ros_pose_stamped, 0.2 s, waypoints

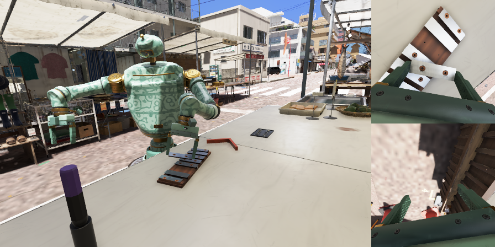R 503 -409 104, 21 -1 -98, 34 94 7, 105. L 646 127 58, 26 -23 -94, -4 -97 22, 96. Base. Camera 1371 116 374, -97 5 -25, 7 100 -5
right_pose: {position: {x: 0.5032, y: -0.4089, z: 0.1039}, orientation: {x: 0.175, y: 0.979, z: 0.015, w: 0.105}}
right_gripper: {position: 0.1052}
left_pose: {position: {x: 0.6457, y: 0.1266, z: 0.0582}, orientation: {x: 0.985, y: -0.005, z: 0.131, w: 0.114}}
left_gripper: {position: 0.0956}
base: {forward: 0.0000, left: 0.0000, turn_left: 0.000}

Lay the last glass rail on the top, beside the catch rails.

right_pose: {position: {x: 0.5031, y: -0.4089, z: 0.1037}, orientation: {x: 0.175, y: 0.979, z: 0.015, w: 0.104}}
left_pose: {position: {x: 0.6664, y: 0.1278, z: 0.0511}, orientation: {x: 0.977, y: -0.114, z: 0.161, w: 0.085}}
left_gripper: {position: 0.0855}
base: {forward: 0.0000, left: -0.0001, turn_left: 0.000}
